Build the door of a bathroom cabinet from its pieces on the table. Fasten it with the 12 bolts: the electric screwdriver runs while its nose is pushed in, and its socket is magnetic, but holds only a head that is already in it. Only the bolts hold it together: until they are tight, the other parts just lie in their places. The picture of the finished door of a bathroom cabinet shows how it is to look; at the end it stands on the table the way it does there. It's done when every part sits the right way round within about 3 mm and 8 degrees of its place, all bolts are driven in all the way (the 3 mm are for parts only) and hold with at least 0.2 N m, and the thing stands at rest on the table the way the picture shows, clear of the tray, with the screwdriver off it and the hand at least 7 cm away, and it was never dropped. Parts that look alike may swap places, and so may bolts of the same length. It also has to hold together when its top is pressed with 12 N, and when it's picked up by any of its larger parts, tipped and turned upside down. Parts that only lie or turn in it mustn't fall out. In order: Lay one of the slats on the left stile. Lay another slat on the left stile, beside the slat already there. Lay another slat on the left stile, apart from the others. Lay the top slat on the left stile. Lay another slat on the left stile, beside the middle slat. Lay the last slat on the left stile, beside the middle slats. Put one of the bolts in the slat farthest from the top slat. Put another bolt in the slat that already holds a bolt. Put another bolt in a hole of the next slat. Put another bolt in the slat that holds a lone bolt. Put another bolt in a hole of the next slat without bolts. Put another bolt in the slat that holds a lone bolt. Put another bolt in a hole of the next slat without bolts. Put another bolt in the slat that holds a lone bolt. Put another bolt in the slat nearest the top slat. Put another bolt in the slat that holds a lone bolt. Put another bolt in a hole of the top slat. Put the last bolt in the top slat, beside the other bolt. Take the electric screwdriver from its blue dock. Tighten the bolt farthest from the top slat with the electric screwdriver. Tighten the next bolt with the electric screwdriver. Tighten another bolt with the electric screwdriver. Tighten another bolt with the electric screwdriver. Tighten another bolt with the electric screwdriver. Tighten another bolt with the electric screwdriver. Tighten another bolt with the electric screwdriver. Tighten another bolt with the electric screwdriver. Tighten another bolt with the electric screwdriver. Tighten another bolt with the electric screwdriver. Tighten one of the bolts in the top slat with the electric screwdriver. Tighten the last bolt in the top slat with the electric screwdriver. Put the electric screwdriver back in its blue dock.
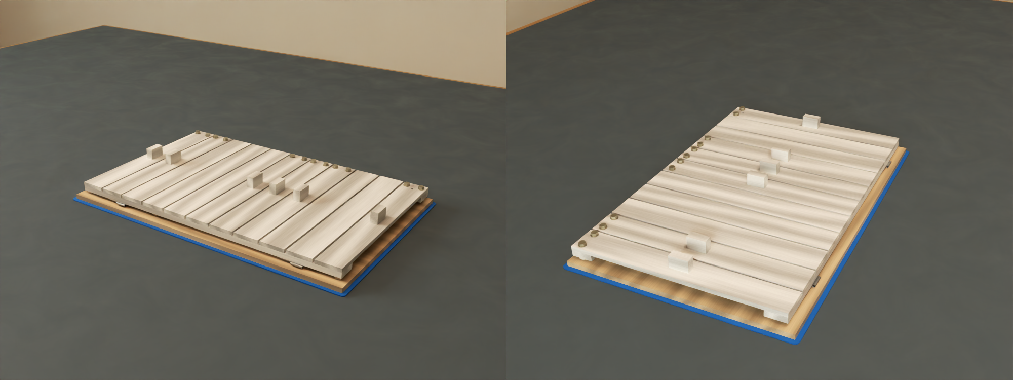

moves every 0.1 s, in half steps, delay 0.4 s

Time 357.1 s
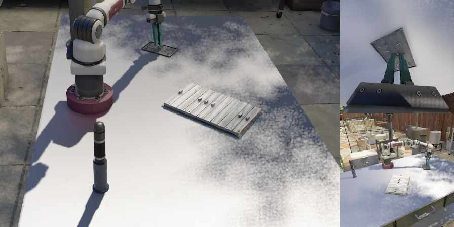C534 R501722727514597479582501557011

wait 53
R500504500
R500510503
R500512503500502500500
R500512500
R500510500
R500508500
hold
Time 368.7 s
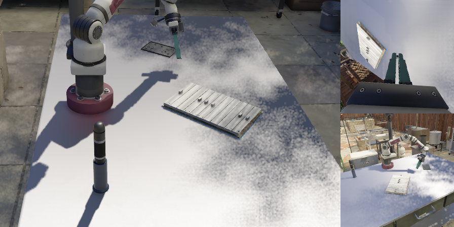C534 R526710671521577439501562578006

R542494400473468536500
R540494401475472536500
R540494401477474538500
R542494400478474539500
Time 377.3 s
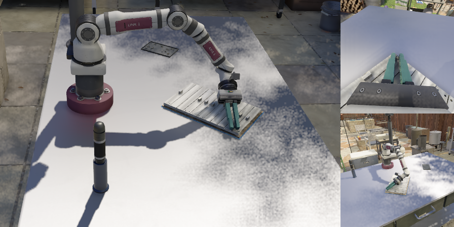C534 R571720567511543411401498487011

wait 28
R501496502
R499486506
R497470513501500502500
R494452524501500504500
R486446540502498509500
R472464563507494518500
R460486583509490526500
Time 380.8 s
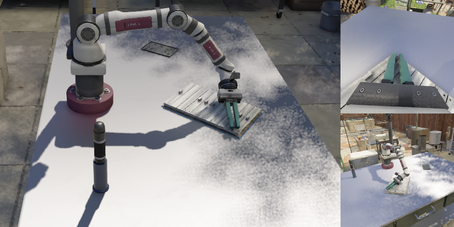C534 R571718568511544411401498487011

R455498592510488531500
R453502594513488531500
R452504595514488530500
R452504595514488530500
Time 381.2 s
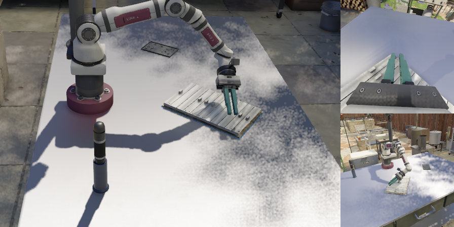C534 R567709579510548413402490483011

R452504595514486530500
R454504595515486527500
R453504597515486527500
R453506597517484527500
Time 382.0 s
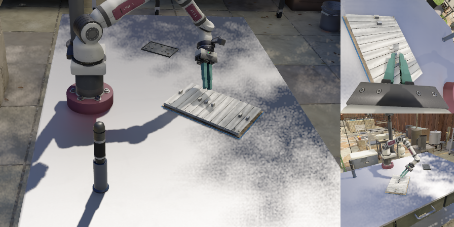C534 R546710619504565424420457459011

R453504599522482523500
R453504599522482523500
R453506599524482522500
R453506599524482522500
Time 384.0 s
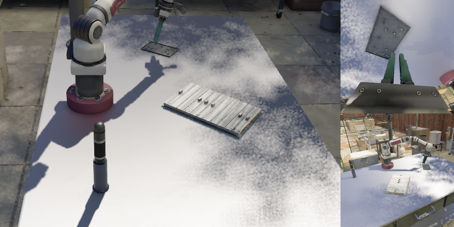C534 R493713724475596493507494400011

R500520503
hold
hold
hold
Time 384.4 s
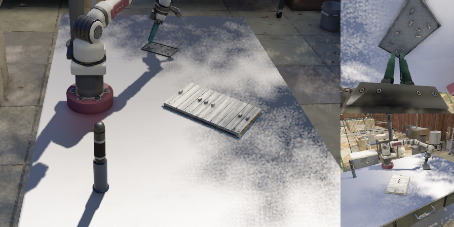C534 R490720729471596496512500401011

hold
hold
hold
hold
hold
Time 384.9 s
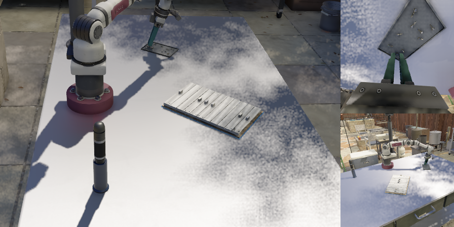C534 R490722729471596497512500401011

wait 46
R501504502
R501508502500500503500
R500512500
R500512500
R500510500
R501506502
R501504502
R500502500
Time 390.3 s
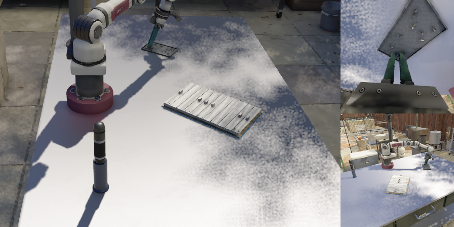C534 R491724729469595497512500401011

hold
hold
hold
hold
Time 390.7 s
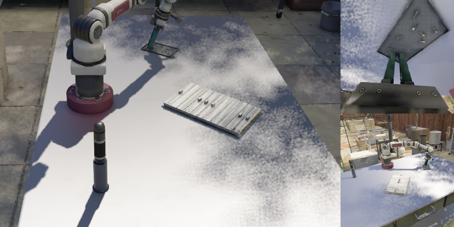C534 R491725729469595497512500401011

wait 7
R500502500500500500489
hold
hold
hold
hold
hold
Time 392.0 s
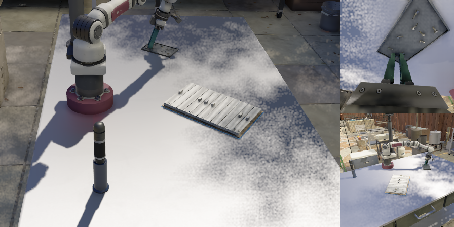C534 R491725729469595497512501401006

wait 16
R500496500
R500482500
R502464493499502498500
R509448480496504495500
R521448459489510493500
R533468433478516490500
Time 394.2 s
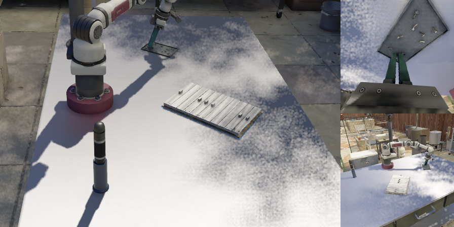C534 R491722729470595497512501401006

R540486414471520487500
R544494406470520486500
R543496404472520485500
R544496403470522483500
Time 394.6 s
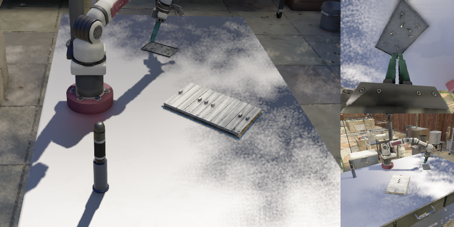C534 R496714719475596491502491400006

R545496400470522483500
R546498399472520482500
R548498398471520480500
R549496399471522480500
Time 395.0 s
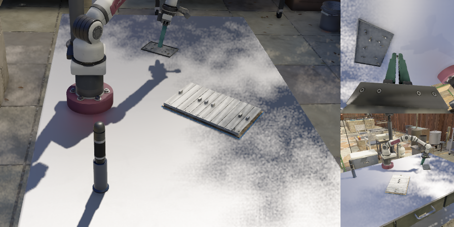C534 R505713702482596477487475404006

R549496397472522479500
R548496398475520479500
R548494398475520479500
R548492398475520479500
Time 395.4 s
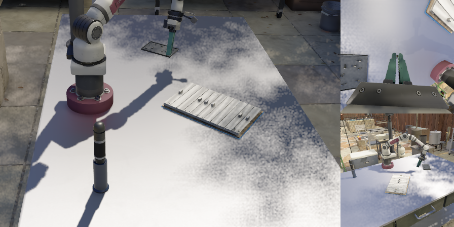C534 R515713680490592461468460414006

R547492401476520478500
R547494401478520477500
R547494401478520477500
R547494401479518478500
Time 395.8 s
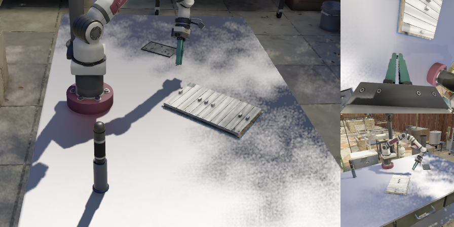C534 R525711659496585447449453428006

R547492401481518477500
R546492399481518474500
R547492401481518474500
R546494402484518474500
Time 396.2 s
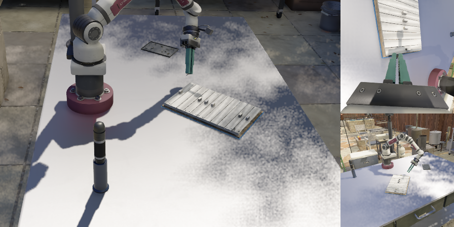C534 R535710638500577436432453443006

R546494402484518474500
R546496402485516473500
R547496403485516473500
R547494403487516472500
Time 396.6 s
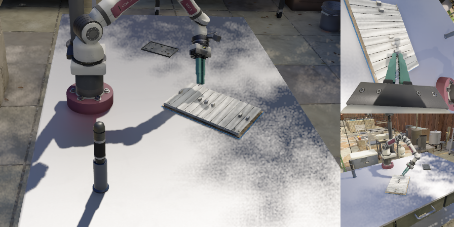C534 R545709617504568427418461459006

R549492402486516470500
R549492402487514469500
R547496403487512469500
R544502409488510471500
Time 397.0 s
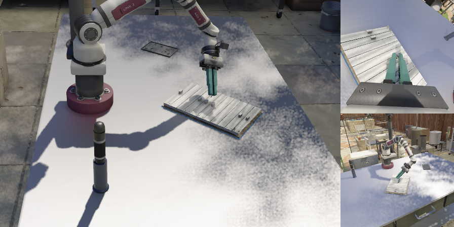C534 R557707593506559420406476475006

R535516427489508475500
R523536452493506482500
R514546476497502490500
R505542491
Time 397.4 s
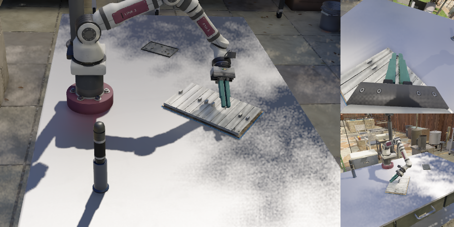C534 R565707576509552415401493485006

R502530499
hold
hold
hold
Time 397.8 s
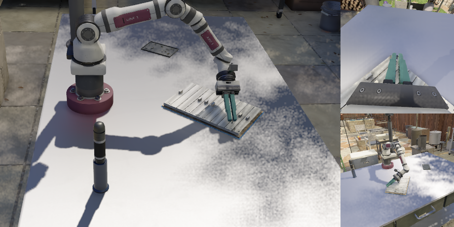C534 R568716569511548413401501487006

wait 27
R500502500
R500506500
R500506500
R500506500
R500506500
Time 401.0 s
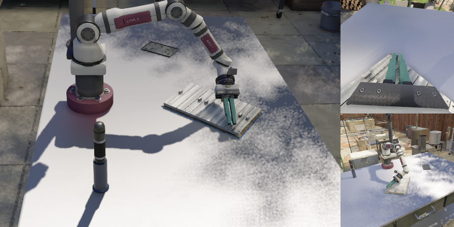C534 R568717569512548413401501487006

R500504500
R500504500
hold
R500502500
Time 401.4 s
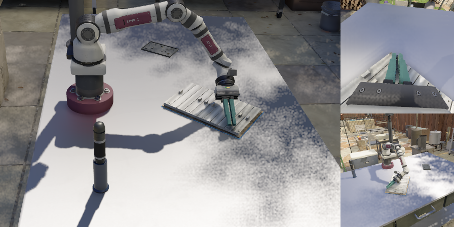C534 R568718569511548413401501487006

hold
hold
hold
hold
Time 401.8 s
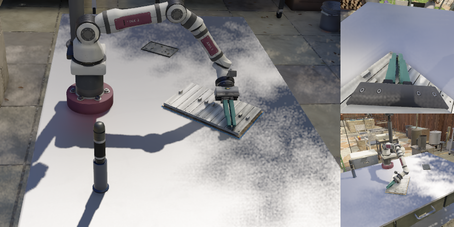C534 R568719569512548413401501487006

hold
hold
hold
R500502500
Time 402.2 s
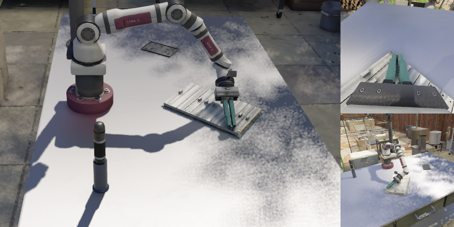C534 R568719569512548413401501487006

R500504500
R500504500
hold
hold
hold
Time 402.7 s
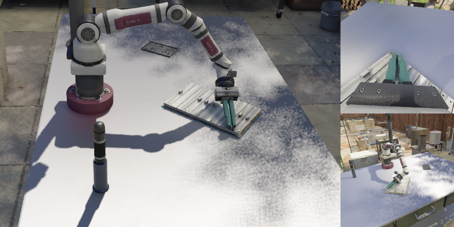C534 R568719569511548413401501487006

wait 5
R500500500500500500514
R500500500500500500505
hold
hold
hold
hold
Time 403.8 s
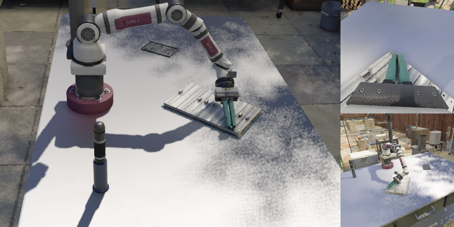C534 R568719569512548413401501487020

hold
hold
hold
hold
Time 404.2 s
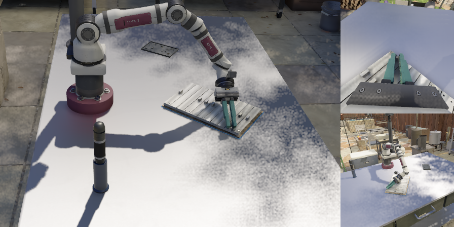C534 R568719569512548413401501487011

hold
hold
hold
hold
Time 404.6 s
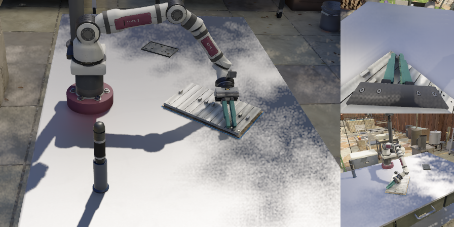C534 R568719569512548413401501487011

hold
hold
hold
hold
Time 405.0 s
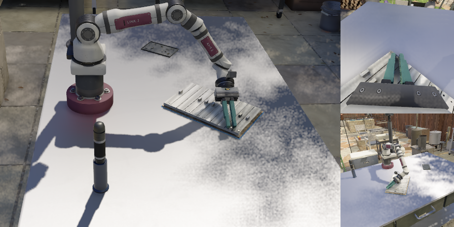C534 R568719569512548413401501487011

hold
hold
hold
hold
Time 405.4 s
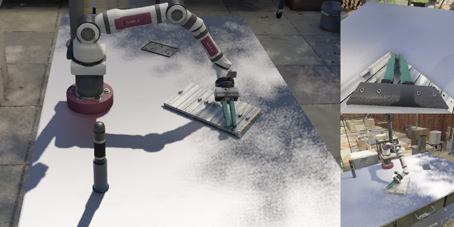C534 R568719569512548413401501487011

hold
hold
hold
hold
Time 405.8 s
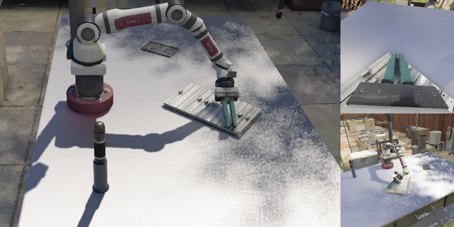C534 R568719569512548413401501487011

hold
hold
hold
hold
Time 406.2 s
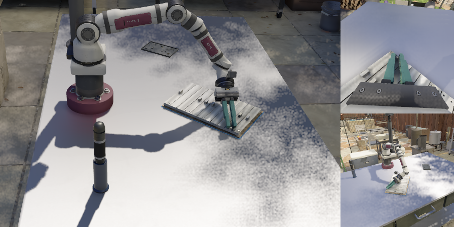C534 R568719569512548413401501487011

hold
hold
hold
hold
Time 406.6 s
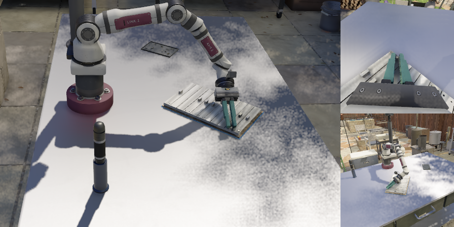C534 R568719569512548413401501487011

hold
hold
hold
hold
